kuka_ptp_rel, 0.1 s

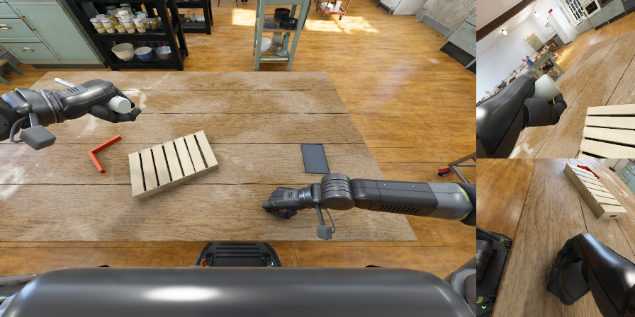R joints 67 67 -105 135 59 -34 5, 231 -130 759, -16 6 -99, 34 94 0, 3, tips 18 34 107, 18 61 108, 6 43 74, -10 40 66, -21 39 59. L joints 10 68 17 131 83 -58 3, 419 274 1034, 35 -24 -90, -74 51 -43, 0, tips 35 -63 103, 20 -37 69, 6 -35 69, -9 -31 64, -22 -30 62. Torso joints 252. Base. Head 0 53. Camera 101 1 1326, 53 0 -85, 0 -100 0

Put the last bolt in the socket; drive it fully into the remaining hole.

R: PTP_REL {A1 -0.23, A2 -0.18, A3 -0.04, A4 -0.24, A5 -0.26, A6 0.15, A7 0.08}
L: PTP_REL {A1 -0.06, A2 -0.03, A3 0.02, A4 0.02, A5 -0.03, A6 0.00, A7 -0.01}
